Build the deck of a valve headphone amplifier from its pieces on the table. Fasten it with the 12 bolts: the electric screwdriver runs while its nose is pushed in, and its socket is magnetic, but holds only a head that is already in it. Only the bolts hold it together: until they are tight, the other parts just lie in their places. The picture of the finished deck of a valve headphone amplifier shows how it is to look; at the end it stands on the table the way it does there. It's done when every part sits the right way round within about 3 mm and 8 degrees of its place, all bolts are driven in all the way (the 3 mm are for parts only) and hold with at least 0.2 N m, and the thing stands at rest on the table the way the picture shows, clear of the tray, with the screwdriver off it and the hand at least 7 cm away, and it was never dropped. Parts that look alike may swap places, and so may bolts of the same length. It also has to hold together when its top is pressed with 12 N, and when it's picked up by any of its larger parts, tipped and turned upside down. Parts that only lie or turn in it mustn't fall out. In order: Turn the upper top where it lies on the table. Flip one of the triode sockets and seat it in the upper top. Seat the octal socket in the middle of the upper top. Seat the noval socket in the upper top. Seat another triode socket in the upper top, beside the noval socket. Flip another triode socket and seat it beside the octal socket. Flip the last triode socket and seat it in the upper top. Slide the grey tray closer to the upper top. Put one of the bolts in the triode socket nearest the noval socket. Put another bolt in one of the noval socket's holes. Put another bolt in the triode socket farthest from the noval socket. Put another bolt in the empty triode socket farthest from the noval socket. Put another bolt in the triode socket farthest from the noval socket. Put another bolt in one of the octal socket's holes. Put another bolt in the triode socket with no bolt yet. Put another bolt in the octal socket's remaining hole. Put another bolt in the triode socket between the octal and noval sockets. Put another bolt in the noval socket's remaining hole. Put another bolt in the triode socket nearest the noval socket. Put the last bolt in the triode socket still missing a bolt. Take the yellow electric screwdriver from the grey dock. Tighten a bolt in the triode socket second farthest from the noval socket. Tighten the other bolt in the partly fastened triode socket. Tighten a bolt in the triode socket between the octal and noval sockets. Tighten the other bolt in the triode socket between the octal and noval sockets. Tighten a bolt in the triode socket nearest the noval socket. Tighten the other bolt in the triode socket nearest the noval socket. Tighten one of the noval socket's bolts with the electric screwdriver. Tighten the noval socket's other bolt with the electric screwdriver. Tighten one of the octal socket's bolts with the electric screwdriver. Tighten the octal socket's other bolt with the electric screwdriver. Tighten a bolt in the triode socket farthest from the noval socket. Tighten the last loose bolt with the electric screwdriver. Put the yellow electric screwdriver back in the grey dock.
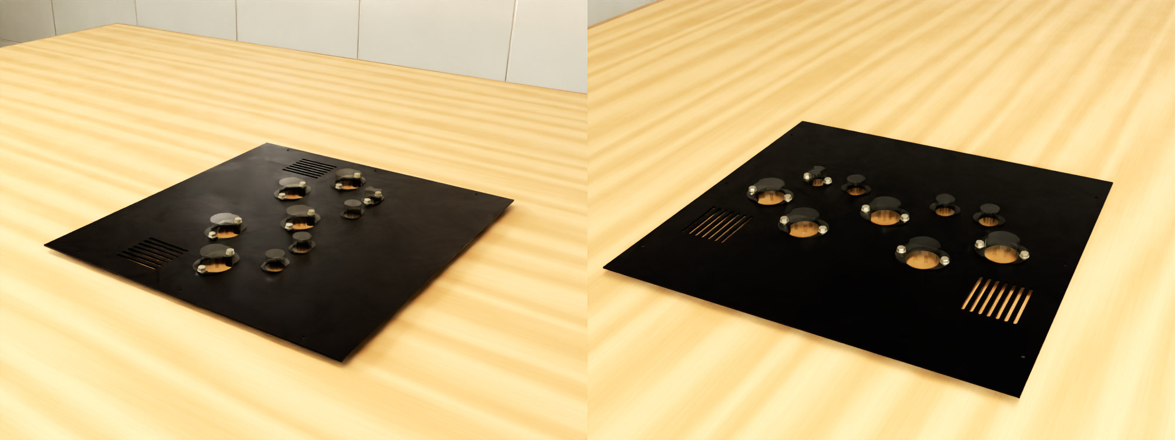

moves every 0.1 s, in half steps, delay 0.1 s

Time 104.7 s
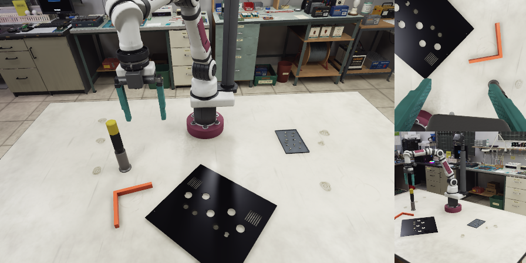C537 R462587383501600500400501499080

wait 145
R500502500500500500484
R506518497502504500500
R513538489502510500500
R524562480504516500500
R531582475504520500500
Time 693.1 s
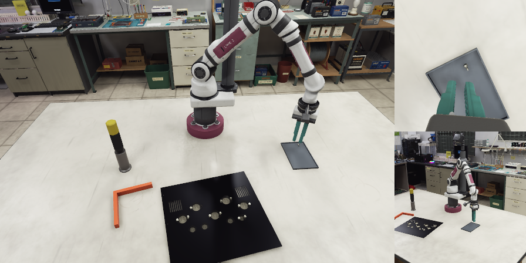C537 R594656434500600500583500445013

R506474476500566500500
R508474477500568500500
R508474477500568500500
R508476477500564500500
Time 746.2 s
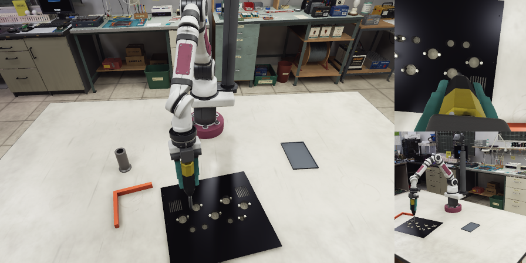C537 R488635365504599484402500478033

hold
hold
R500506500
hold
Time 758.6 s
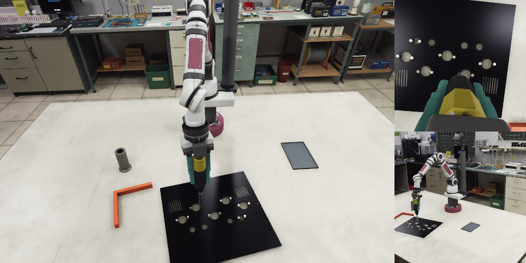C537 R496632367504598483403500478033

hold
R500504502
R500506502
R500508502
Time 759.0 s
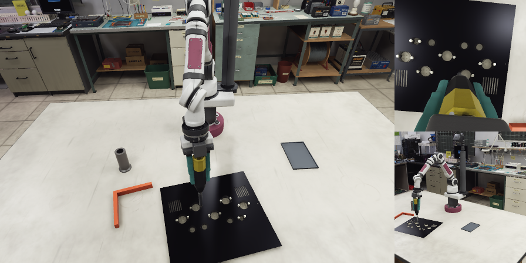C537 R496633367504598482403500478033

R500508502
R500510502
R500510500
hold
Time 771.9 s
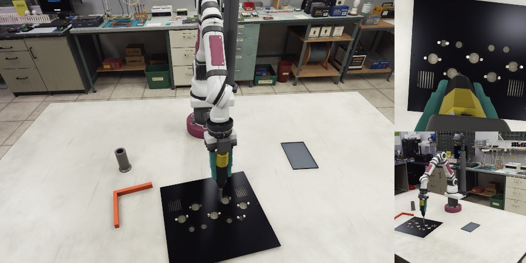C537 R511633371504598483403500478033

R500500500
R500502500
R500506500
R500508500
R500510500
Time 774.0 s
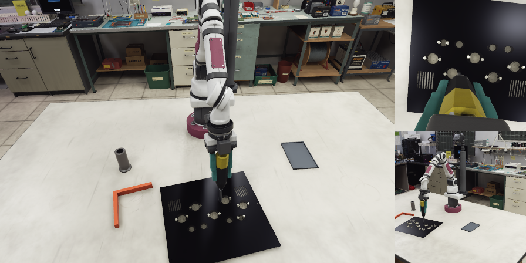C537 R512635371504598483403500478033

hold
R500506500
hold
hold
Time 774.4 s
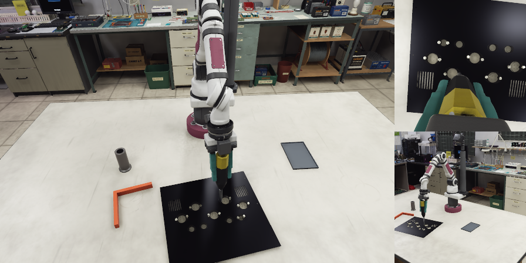C537 R512635371504598483403500478033

hold
hold
hold
hold
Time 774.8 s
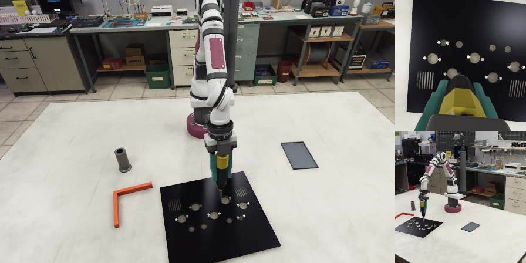C537 R512635371504598483403500478033

R500506500
hold
hold
hold
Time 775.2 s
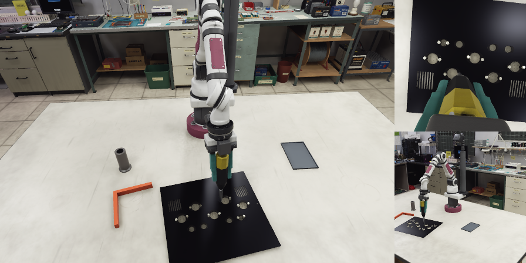C537 R512635371504598483403500478033

hold
hold
hold
hold
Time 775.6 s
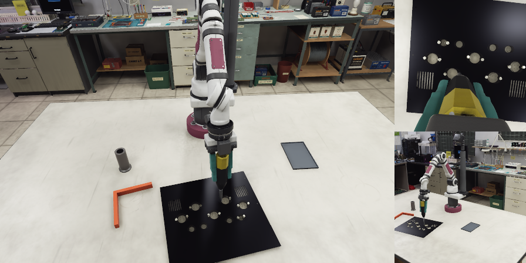C537 R512635371504598483403500478033

hold
hold
hold
hold
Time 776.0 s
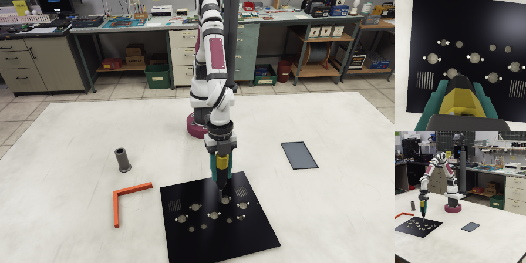C537 R512635371504598483403500477033

hold
hold
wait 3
R500500500
R500494500
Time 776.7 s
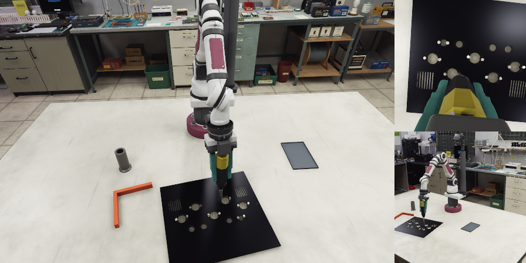C537 R512635371504598483403500478033

R498496500500500498500
R494498499501500494500
R488498499503500490500
R484500498503502486500
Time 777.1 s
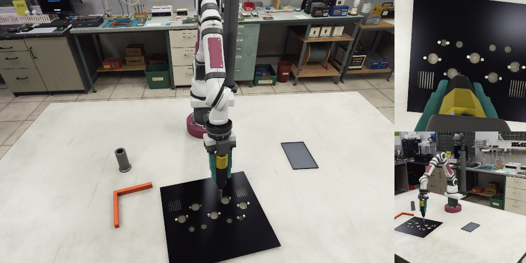C537 R511634371506598483403502477033

R482500498503502486500
R482500498503500486500
R482500496503500488500
R484500496503500488500
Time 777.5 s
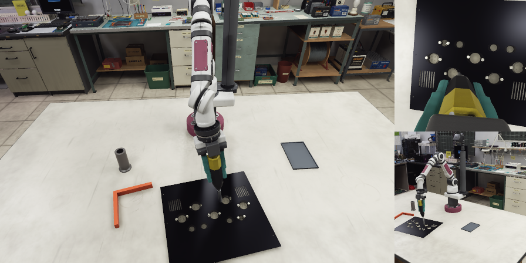C537 R508635371517597485404514478033

R484500496503500488500
R482502496503502488500
R482502496503502488500
R482502496503500488500
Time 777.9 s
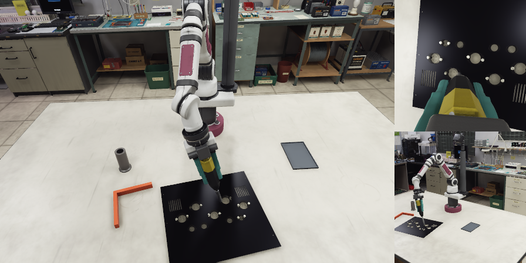C537 R505635370528595488406525478033

R482502494503500488500
R480504494503500488500
R482504494501502488500
R484504496501502488500
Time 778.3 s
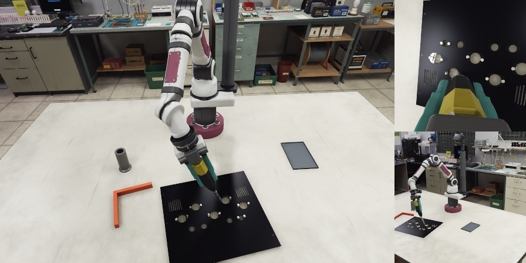C537 R502636369538592491409535479033

R488502499501500492500
R490500497500500496500
R492496499
R496492500500500502500
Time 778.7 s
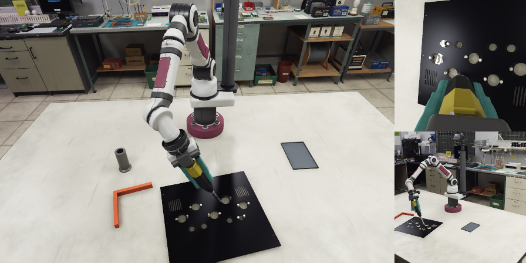C537 R499637368544590492411541480033

R502484500497500508500
R508478501497500512500
R518474502497500514500
R530474503496500516500
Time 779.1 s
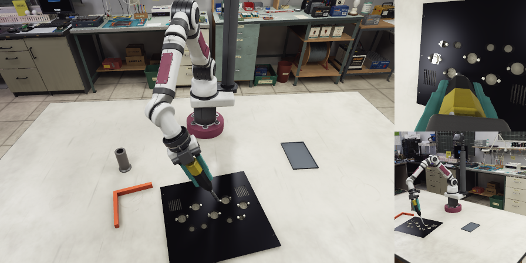C537 R499634368539591490409537479033

R548476507496500524500
R564480508493500531500
R569484509493500533500
R566490508493500529500
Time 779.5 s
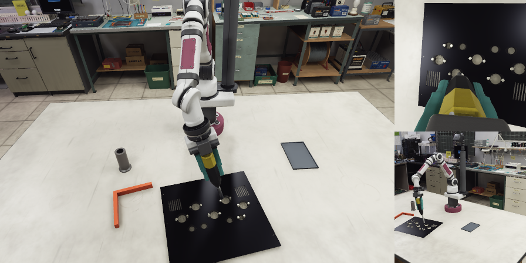C537 R508630370523596487404520479033

R554498507494500524500
R538506506494500516500
R520506502497500508500
R508500501
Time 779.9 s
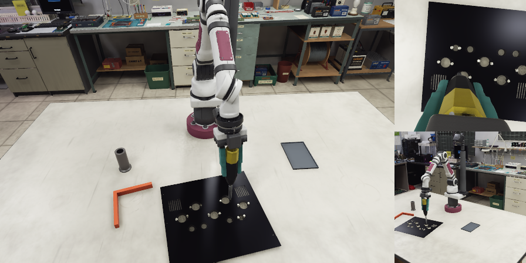C537 R519630371505598483402501478033

hold
hold
hold
hold
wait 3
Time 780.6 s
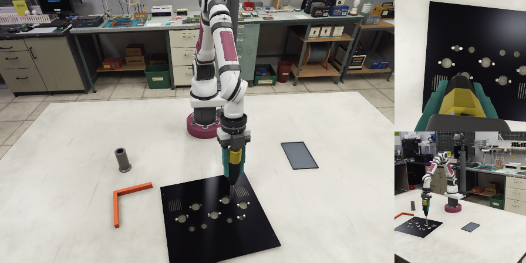C537 R520630371504598483402500478033

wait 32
R500502504
R501508514
R500510518
R501508512
R500504504502500500500
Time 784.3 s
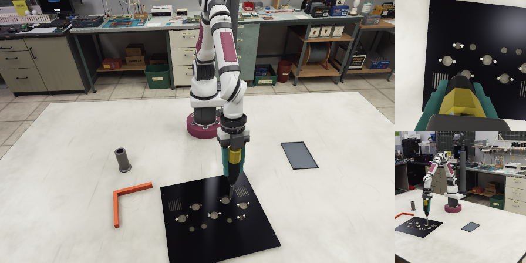C537 R520632373504598482402500478033

hold
R498500500
hold
R500502500
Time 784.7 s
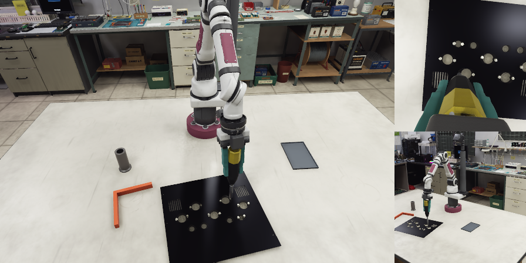C537 R520633374504598483402500478033

hold
hold
R500502502
R500502504
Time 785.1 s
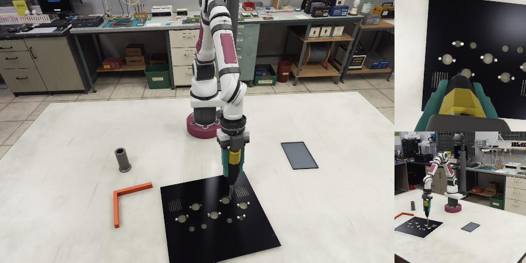C537 R520633374504598483402500478033

hold
hold
R500502500
R500502498
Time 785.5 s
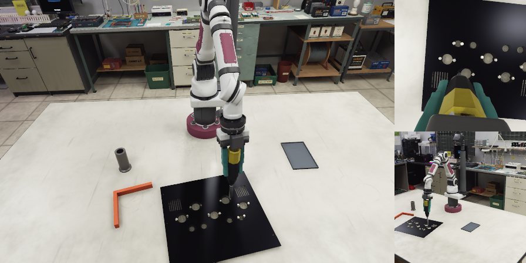C537 R520633374504598482402500478033

R498502496
hold
R500502496
hold
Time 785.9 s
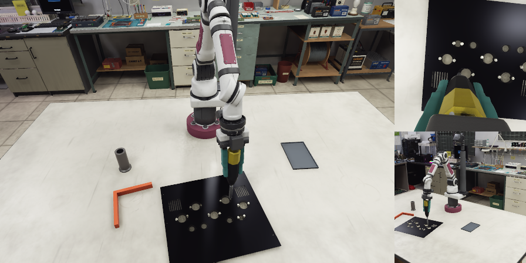C537 R520633373504599483402501478033

hold
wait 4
R502504500
R502506498
R502508498
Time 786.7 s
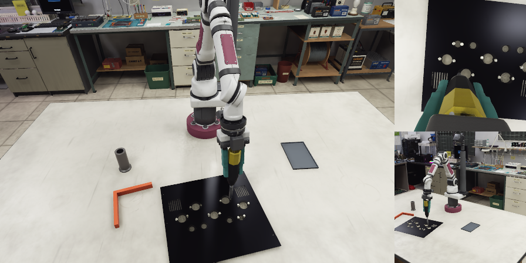C537 R520633373504599483402500478033

R500510500
R500510500
hold
hold
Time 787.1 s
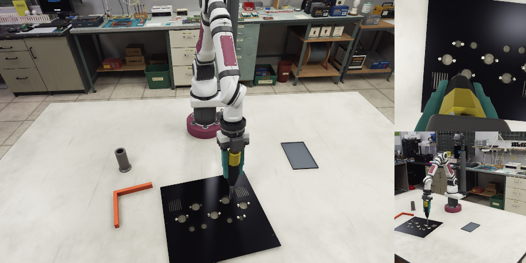C537 R520634373504599483402500478033

hold
hold
R500506500
hold
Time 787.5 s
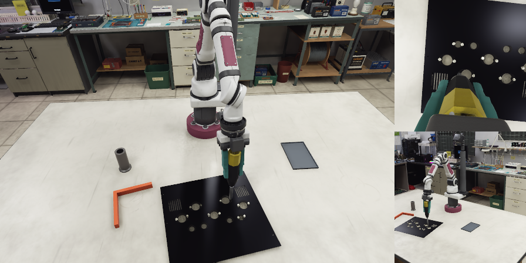C537 R520634373504598483402500478033

hold
hold
R500506500
hold
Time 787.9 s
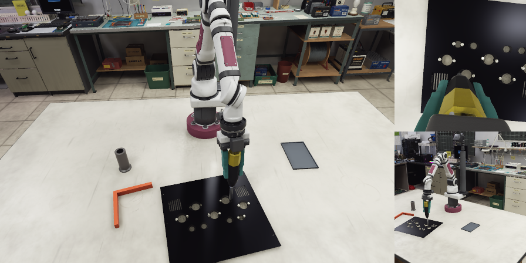C537 R520635373504598483402500478033

hold
hold
hold
R498506500
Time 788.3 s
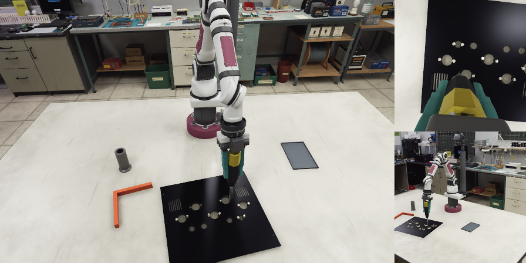C537 R520635373504598483402500478033

hold
hold
hold
hold
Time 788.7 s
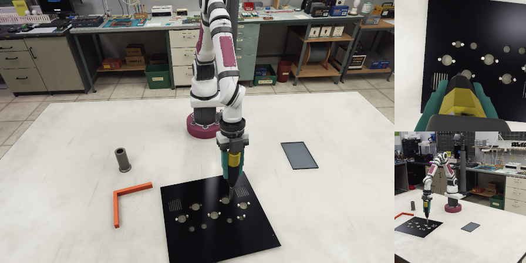C537 R520635373505598483402501478033

hold
R500506502
hold
hold
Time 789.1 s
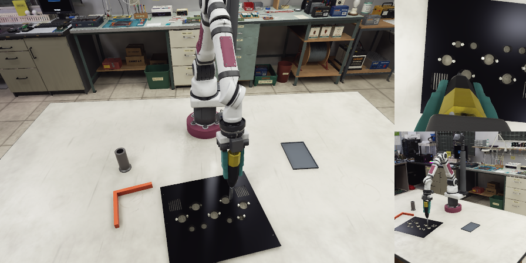C537 R520635373504598483402501478033

R500506500
hold
hold
hold
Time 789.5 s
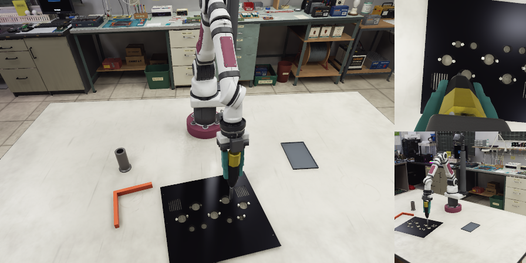C537 R520635373504598483402500478033

hold
hold
hold
hold
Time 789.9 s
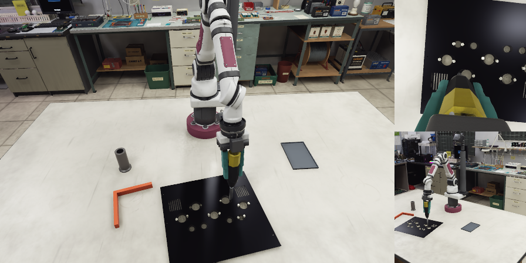C537 R520635373504598482402500478033

hold
hold
hold
hold
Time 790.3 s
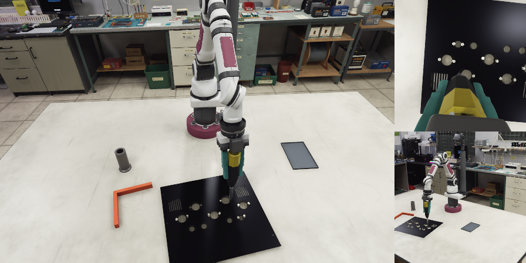C537 R520635373504598483402500478033

hold
hold
hold
hold
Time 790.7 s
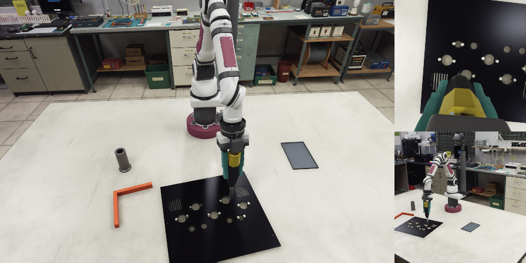C537 R520635373504598483402500478033

hold
hold
hold
hold
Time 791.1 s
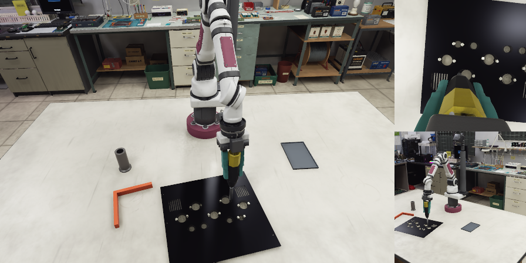C537 R520635373504598483402500478033

hold
hold
hold
hold
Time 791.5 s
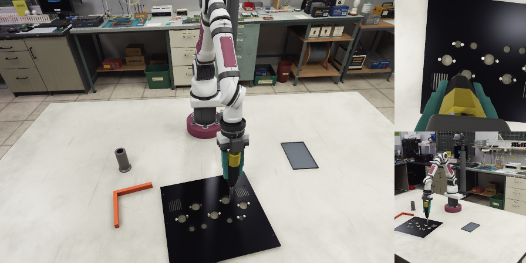C537 R520635373504598483402500478033

hold
hold
hold
hold
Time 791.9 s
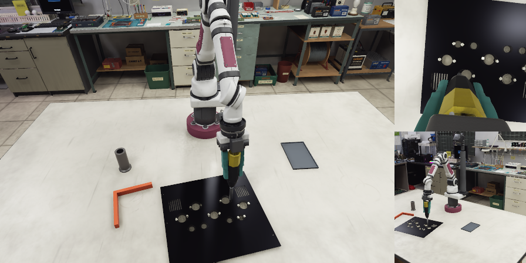C537 R520635373504598483402500478033

hold
hold
hold
hold
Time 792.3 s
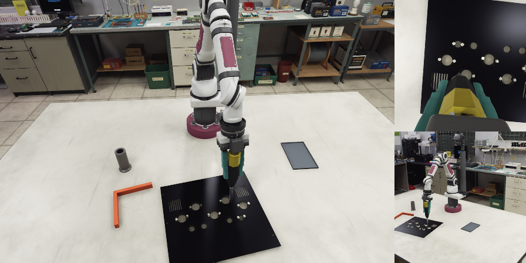C537 R520635373504598483402500478033

hold
hold
hold
hold
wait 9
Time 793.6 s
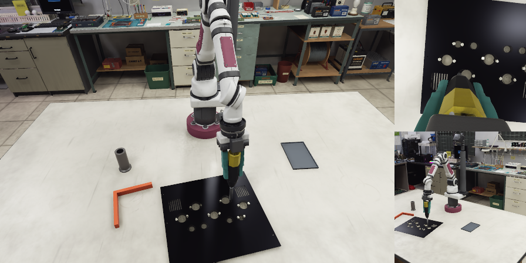C537 R520635373504598483402500478033

hold
R498502500
R500496500
R502496500500500502500
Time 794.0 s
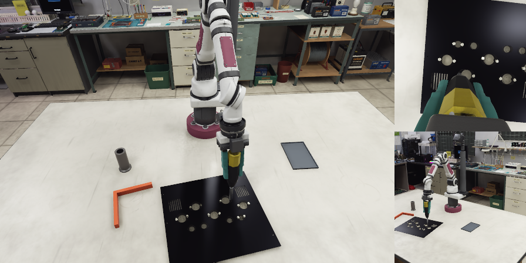C537 R520635373505598483402501478033

R506498503499500506500
R508500503499500510500
R512500503499500512500
R514500505499500514500
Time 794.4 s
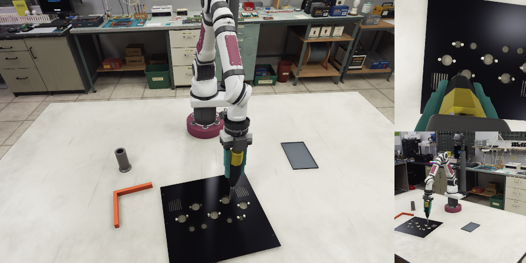C537 R522634374500598482403495478033

R516502506496500516500
R516502506499500514500
R516504504499500514500
R518504504499500514500
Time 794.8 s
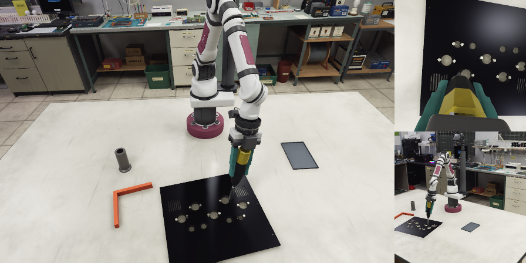C537 R525635374488597479404484479033

R518502504499498514500
R516502504499498512500
R516504504497500512500
R518504504497500512500
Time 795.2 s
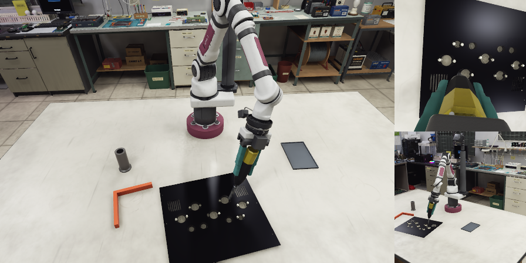C537 R528635375477595477406472479033

R518504504497500512500
R516504504499498510500
R516504504497498510500
R516502504497500508500
